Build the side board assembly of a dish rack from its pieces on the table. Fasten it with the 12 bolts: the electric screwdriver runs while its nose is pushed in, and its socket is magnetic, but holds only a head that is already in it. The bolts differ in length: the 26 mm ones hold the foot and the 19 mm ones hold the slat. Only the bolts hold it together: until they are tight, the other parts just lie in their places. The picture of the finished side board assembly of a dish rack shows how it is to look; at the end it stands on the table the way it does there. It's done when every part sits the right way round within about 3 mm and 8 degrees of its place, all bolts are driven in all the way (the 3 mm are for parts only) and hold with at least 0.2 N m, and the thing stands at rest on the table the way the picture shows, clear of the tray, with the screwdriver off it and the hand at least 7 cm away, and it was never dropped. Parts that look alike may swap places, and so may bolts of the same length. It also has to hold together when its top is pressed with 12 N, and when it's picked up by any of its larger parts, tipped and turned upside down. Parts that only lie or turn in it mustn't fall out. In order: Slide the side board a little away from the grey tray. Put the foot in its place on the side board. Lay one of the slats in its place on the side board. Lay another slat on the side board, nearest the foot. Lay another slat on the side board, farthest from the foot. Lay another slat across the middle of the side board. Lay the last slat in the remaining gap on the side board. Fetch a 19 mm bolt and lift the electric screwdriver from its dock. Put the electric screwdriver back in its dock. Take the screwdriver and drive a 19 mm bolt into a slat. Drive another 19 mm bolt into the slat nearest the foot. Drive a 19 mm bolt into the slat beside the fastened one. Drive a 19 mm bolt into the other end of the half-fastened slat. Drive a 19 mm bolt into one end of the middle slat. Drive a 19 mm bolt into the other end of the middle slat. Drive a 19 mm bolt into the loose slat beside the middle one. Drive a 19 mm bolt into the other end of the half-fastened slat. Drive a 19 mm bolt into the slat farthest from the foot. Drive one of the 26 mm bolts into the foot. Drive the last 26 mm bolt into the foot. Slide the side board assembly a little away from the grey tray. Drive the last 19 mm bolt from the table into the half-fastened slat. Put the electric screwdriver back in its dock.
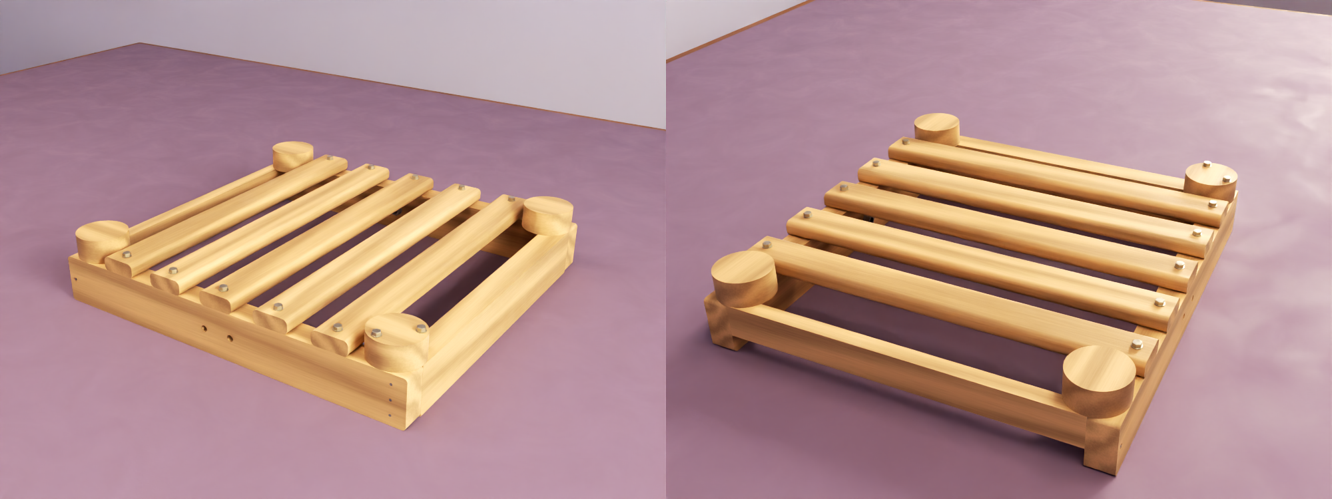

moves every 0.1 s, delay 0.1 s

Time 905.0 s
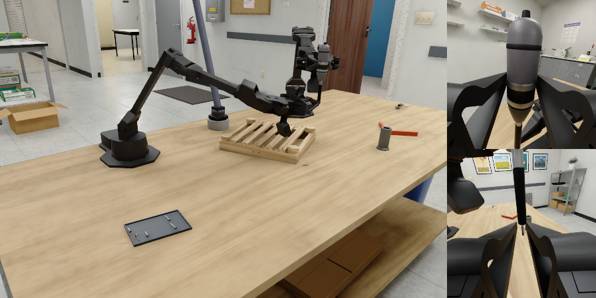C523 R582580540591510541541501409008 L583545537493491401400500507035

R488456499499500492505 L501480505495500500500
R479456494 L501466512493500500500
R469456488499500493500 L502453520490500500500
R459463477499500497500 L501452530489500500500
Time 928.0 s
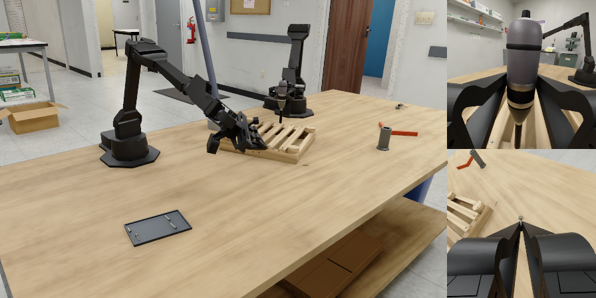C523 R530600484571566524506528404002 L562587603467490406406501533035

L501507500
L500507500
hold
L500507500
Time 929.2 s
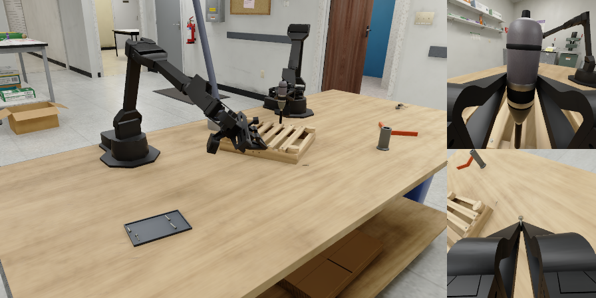C523 R530600484571566524506528404002 L562588603467491406406501533035

hold
hold
hold
L500507500503500499500
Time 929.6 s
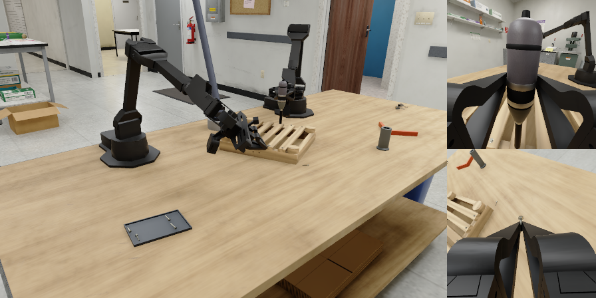C523 R530600484571566524506528404002 L562588603467491406406501533035

hold
hold
hold
hold
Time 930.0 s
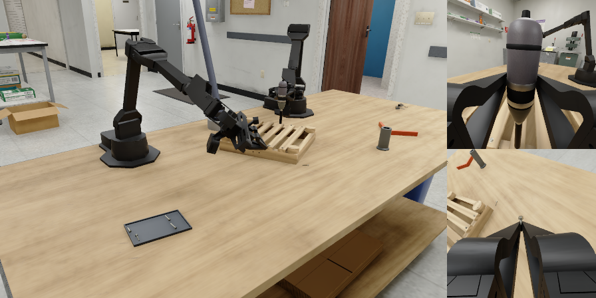C523 R530600484571566524506528404002 L562588603467491406406501533035

hold
hold
L500506501502500499500
hold
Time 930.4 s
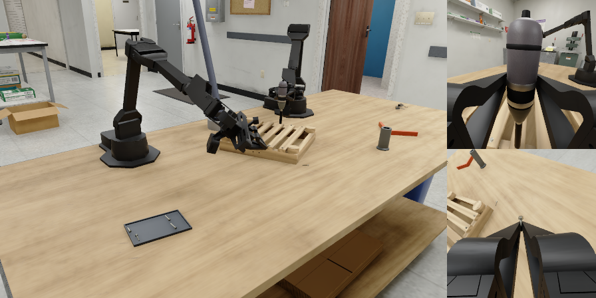C523 R530600484571566524506528404002 L562588603467491406406501533035

hold
hold
hold
hold
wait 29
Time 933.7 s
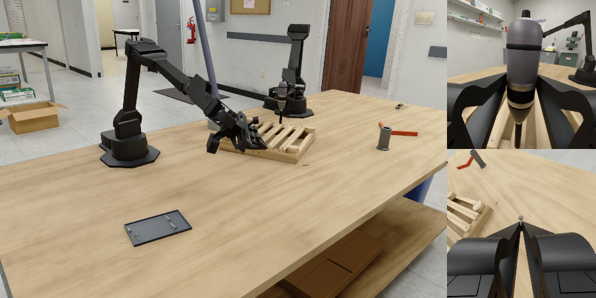C523 R530600484571566524506528404002 L562588603467491406406501533035

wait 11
R502479501
R506477505497499494500 L500500500500500500500
R511475510497498492500 L500494500498500501500
R520470520496497488500 L502491498498499502500
R528468529496495485500 L504489497498498505500
R537471539496494482500 L508489495500498508500
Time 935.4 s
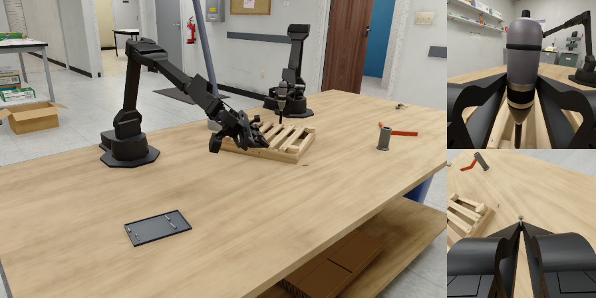C523 R533598487574563525510526404002 L562588603467491406406500533035

R544476545497494481500 L513490492502498512500
R547476550498494480500 L517494490504498516500
R547476553498495480500 L520498488506498518500
R547477554498496480500 L521499487506498520500
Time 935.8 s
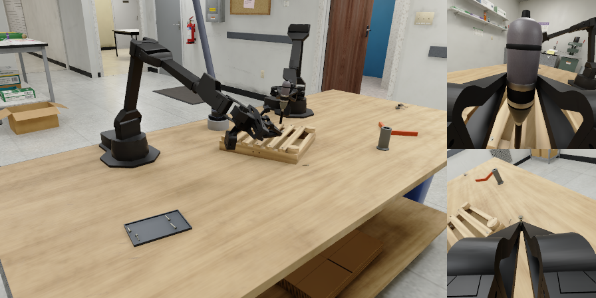C523 R547592500582549529522519404002 L566588602470491405406487531035

R546476554498497480500 L522499486507499521500
R546476553498498481500 L520491488504499519500
R546474552498499481500 L517481491501500516500
R548472552498501481500 L512474492499500511500
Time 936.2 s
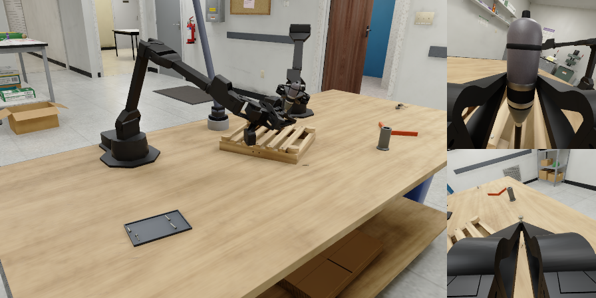C523 R560588517589533531529511405002 L573589599473493404410466528035

R548472552498502482500 L508468492496499506500
R546474549498503483500 L507460486494498500500
R543476545498504485500 L507456477493496496500
R535480536499504489500 L510454464494494493500
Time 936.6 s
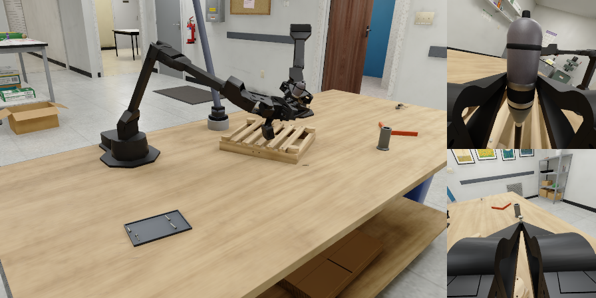C523 R575583532594518529529502404002 L575586596474494404412460526035

R525483526499504492500 L512453454494492490500
R516486515 L513447447493491489500
L513442445492491489500
L511442443493492489500
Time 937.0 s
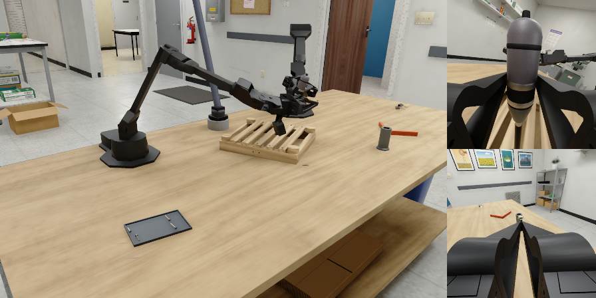C523 R582581540596513525526499403002 L578575583480494402407471521035

L511443442494492489500
R502488501 L511442442494492490500
L511441443494493490500
L511441445494494491500
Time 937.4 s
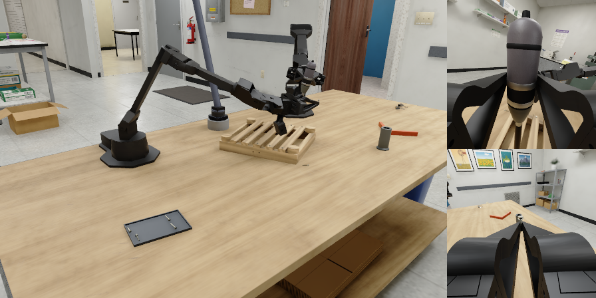C523 R582581540596512525525499403002 L580560566487492401402484514035

L510441447495494491500
L508442449495495491500
L505445451495496492500
L503454459495497493500
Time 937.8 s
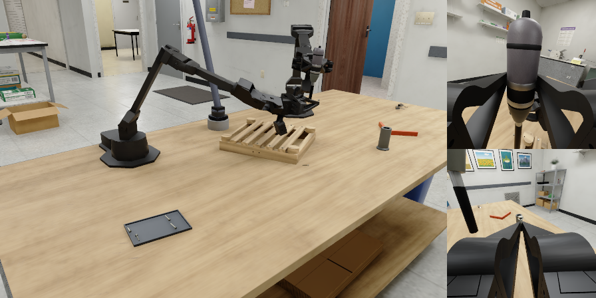C523 R582581540596512525525499403002 L582546549491492401401495509035

L503464468496498495500
L503478480496498497500
L503489489
L503494495
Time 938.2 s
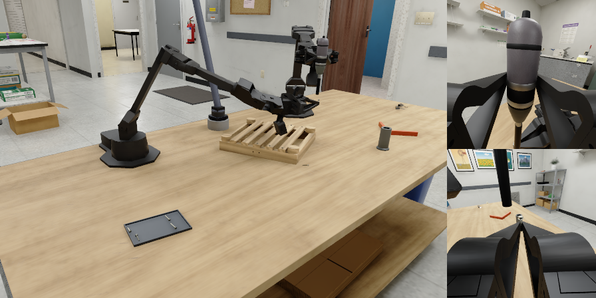C523 R582581540596512525525499403002 L583541539492491401400500508035

L502493499
hold
L502488502496500500500
hold
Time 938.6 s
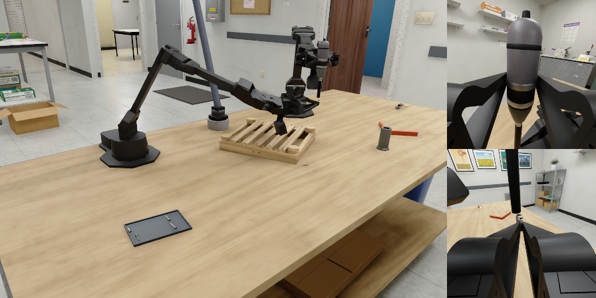C523 R582581540596512525525499403002 L583542538493491401400500507035

hold
hold
hold
hold
hold
